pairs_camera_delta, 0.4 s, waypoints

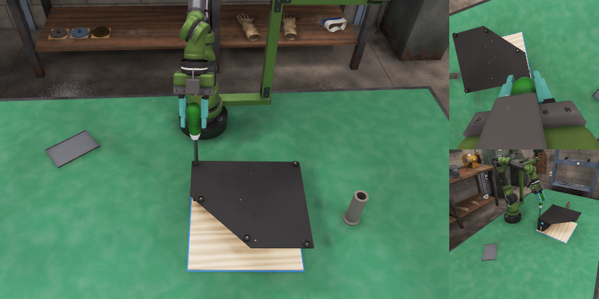R -77 -68 1018, -4 94 33, -100 -4 0, 40. Camera 1005, 3 -67 -74

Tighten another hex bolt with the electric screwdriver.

position x=-3 y=-1 z=+1 rotation rx=+0.1 ry=-0.2 rz=+0.1 grip=-10
